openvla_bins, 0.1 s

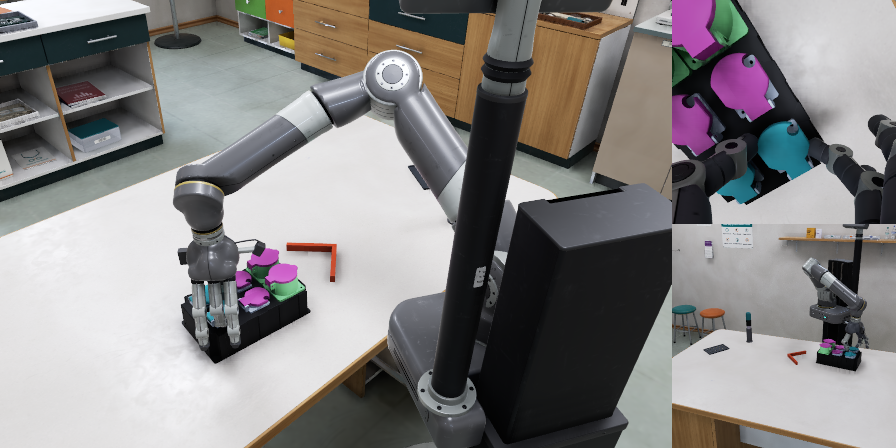R -232 171 1177, 5 83 55, 7 55 -83, 49, tips 0 -38 176, 30 95 176, 0 34 178, -30 95 176. Base. Camera 915, 1 -82 -57

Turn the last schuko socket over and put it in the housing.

128 129 129 128 128 128 58 128 128 128 128 128 128 128 128 128 128 128 128 128 128 128
